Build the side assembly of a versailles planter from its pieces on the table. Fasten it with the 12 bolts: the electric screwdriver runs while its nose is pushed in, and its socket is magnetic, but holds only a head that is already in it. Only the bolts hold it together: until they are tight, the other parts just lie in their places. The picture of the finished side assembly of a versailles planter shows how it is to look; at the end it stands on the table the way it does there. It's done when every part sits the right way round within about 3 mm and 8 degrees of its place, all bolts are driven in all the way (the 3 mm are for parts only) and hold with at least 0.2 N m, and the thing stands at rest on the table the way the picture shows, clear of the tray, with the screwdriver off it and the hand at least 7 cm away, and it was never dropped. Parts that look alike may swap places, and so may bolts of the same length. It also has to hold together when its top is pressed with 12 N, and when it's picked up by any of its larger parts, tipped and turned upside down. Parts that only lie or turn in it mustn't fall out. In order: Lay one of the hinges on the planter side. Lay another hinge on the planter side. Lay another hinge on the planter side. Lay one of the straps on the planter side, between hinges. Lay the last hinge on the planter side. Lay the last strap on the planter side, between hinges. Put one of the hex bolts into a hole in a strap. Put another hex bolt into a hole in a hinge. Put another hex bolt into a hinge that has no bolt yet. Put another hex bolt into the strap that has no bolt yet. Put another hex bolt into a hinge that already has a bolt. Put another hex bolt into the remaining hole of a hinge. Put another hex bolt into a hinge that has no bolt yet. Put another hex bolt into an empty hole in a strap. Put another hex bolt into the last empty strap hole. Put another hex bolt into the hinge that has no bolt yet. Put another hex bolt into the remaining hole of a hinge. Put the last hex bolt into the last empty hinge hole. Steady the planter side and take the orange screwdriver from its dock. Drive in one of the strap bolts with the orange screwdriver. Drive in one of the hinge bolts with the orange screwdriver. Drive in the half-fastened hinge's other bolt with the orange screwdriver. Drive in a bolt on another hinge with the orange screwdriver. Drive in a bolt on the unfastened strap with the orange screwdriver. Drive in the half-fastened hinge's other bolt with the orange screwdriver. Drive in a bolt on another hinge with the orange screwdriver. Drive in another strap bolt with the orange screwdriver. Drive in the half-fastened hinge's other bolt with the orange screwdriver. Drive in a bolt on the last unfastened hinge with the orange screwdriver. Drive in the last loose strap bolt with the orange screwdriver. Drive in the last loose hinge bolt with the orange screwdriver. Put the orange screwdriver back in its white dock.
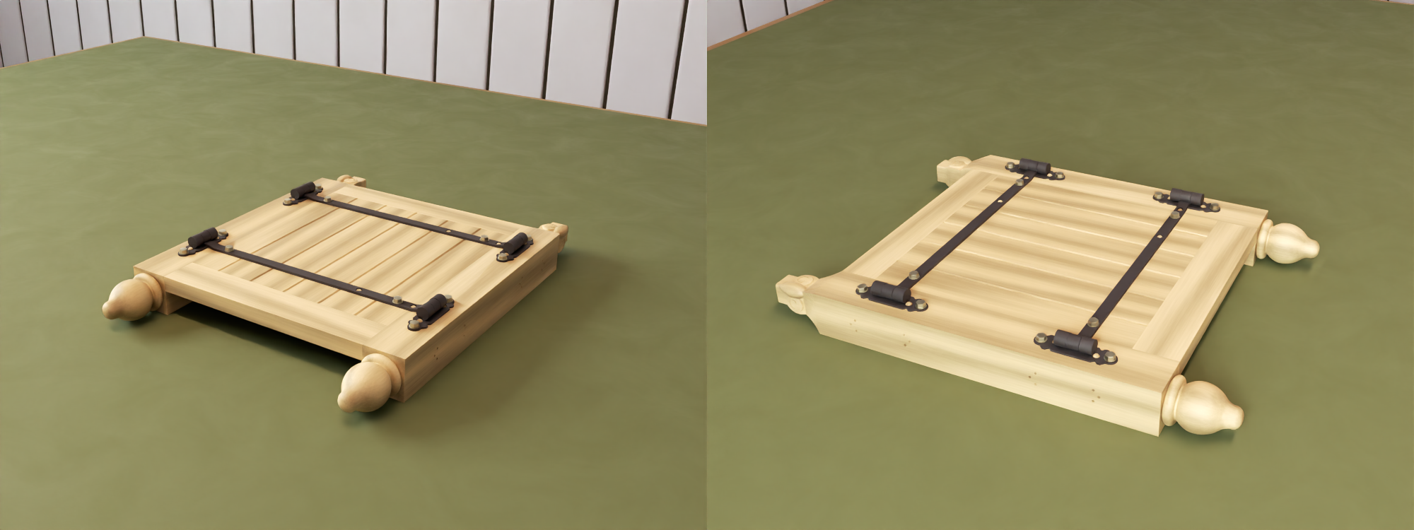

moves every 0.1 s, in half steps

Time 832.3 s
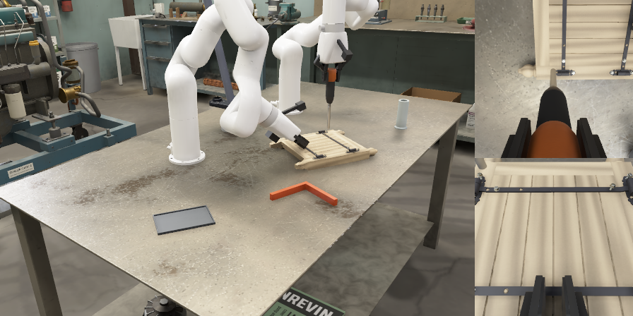C523 R554635599570566527536500407014e502524604 L582589635500600498406499465037e615536737

hold
hold
hold
hold
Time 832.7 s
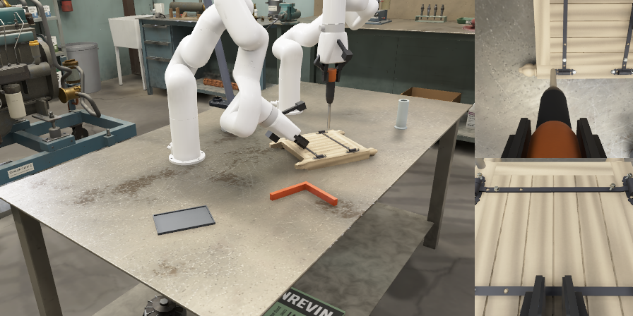C523 R554635599570566527536500407014e502524604 L583589635500600498406499465037e616536737

hold
hold
hold
hold
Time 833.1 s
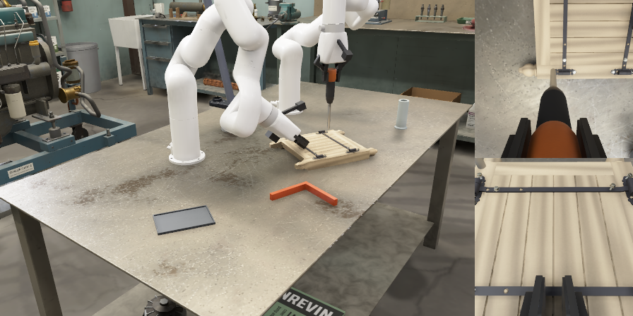C523 R554635599570566527536500407014e502524604 L583589635500600498406499465037e616536737

hold
hold
hold
hold
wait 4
